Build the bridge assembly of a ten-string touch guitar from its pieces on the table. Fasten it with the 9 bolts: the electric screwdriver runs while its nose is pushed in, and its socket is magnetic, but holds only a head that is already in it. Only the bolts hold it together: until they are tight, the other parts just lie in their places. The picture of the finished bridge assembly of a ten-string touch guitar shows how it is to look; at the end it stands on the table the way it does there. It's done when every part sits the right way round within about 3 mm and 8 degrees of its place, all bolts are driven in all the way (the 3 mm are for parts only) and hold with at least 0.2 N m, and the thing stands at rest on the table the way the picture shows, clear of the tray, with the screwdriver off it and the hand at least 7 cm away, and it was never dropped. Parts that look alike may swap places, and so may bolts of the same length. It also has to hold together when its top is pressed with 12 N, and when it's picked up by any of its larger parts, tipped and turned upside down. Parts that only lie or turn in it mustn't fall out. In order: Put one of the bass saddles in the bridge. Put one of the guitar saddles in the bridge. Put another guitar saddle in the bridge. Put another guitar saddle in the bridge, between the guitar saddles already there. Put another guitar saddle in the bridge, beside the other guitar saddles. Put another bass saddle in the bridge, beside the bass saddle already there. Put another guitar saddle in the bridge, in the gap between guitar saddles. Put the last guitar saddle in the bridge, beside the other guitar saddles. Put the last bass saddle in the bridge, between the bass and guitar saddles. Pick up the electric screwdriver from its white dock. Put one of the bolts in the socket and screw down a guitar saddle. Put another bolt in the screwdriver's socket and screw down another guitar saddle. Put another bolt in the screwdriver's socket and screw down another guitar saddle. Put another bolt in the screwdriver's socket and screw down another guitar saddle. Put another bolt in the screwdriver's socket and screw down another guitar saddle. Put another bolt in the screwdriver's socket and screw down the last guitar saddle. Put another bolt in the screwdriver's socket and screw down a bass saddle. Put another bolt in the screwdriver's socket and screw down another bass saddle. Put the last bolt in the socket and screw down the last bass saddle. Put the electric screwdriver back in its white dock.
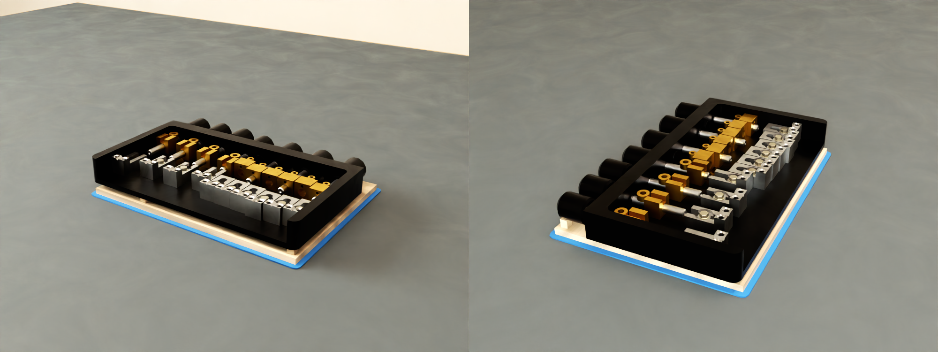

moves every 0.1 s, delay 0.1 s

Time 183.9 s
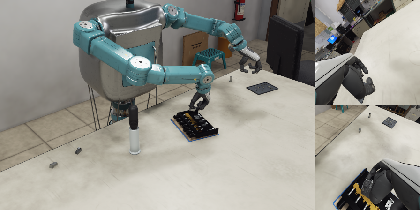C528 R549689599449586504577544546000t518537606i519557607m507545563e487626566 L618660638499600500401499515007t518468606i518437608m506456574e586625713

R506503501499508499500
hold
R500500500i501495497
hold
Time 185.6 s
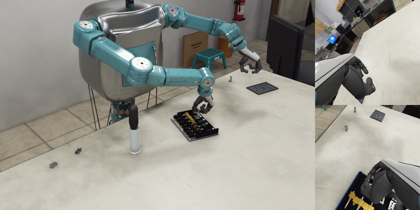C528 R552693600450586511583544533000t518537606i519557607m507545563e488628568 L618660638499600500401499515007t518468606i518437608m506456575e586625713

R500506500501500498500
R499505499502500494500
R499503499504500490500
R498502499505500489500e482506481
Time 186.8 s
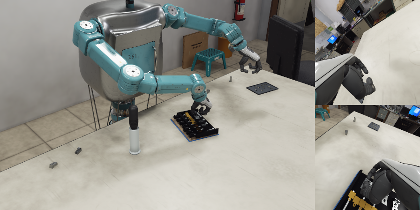C528 R552696600467593518590525536002t519535606i519559607m507545563e479633561 L618660638499600500401499515007t518468606i518437608m506456574e586625713

R500499500499500504500m500498507
R501498500498500504500t499497500m500499507
Rm499500506
hold
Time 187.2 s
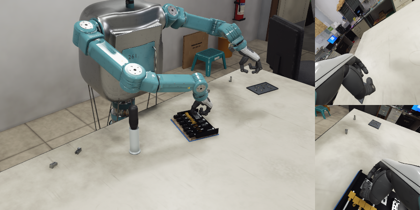C528 R552696600463591516589530536006t518532607i518562608m507543570e481632562 L618660638499600500401499515007t518468606i518437608m506456574e586625713

hold
Rm500500502
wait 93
R500496500
R500489500
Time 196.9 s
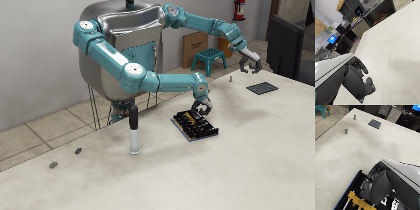C528 R552696600463591516589530535006t518532606i518563608m506543574e481632562 L618660638499600500401499515007t518468606i518437608m506456575e586625713

R499479500
R499472500
R500471500
R501475500
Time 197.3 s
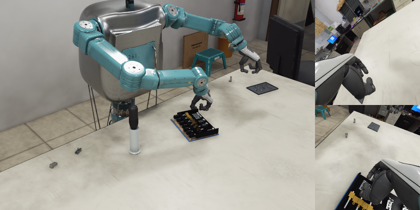C528 R552688599463591516589530535006t518532606i518563608m506543574e481628560 L618660638499600500401499515007t518468606i518437608m506456575e586625713

R501485500
hold
hold
hold
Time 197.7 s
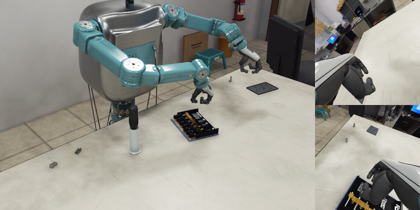C528 R552681600463591516589530535006t518532606i518563608m506543574e481625558 L618660638499600500401499515007t518468606i518437608m506456575e586625713

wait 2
B499498500
B495492500
B490483500
L498499500500500499500 B484474499
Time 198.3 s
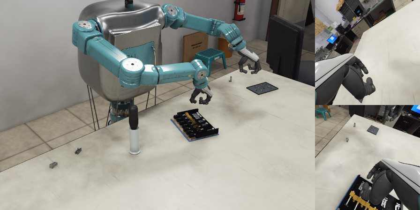C528 R550681599462591516589530535006t518532606i518563608m506543574e480625558 L616661638499600500401499515007t518468606i518437608m506456575e584625713

B479465499
B475458499
L499499500 B472452499
B469448499
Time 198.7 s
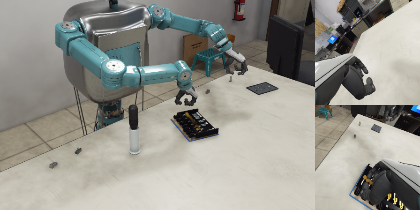C528 R531681595463591516589530535006t518532606i518563608m506543574e463625555 L597661634500600500401500515007t518468606i518437608m506456575e568625710

B467445499
B466444499
B467445499
B469447498
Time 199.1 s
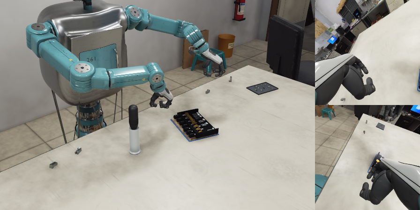C528 R503681589463591516589530535006t518532606i518563608m506543574e435625549 L568660628500600500401500516007t518468606i518437608m506456575e540625704

B471451498
B473456499
B477462500
B482470500
